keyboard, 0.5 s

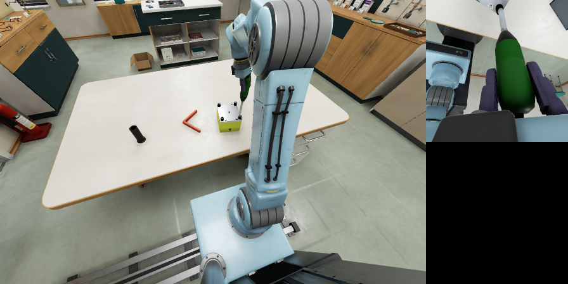R 132 365 544, 20 96 -17, 63 0 78, 36. Base. Camera 1408, 0 82 58, 100 0 0

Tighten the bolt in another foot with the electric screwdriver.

> d3 s4 q7 x36
